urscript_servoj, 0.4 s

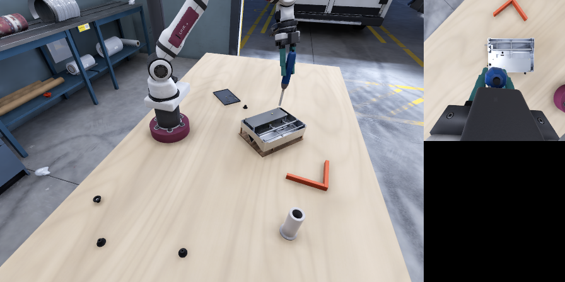R joints -34 33 73 -47 86 66, 441 197 248, 24 -27 -93, -76 -65 0, 29. Camera 400 -648 591, -23 71 -66, 95 30 0
servoj([-0.5999, 0.5767, 1.2820, -0.8230, 1.5061, 1.1451])
rq_move(162)

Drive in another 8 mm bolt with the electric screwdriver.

servoj([-0.6074, 0.5799, 1.2931, -0.8202, 1.4926, 1.1632])
rq_move(254)
